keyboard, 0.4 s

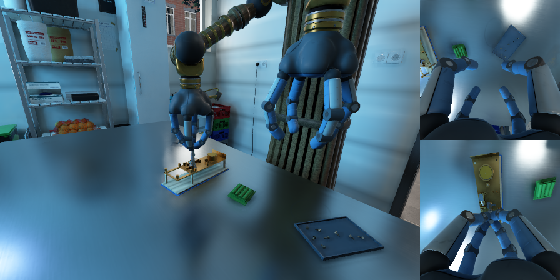R -56 212 595, 0 99 11, -8 11 -99, 5, tips 0 -10 178, 13 0 178, 0 14 179, -11 1 178. L 196 107 382, 0 100 0, 100 0 0, 80, tips 0 50 179, 50 0 179, 0 -50 179, -50 0 179. Base. Camera 345, 0 32 95, 100 -1 0

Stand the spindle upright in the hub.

R> w9 k6 x5 index 0 1 1
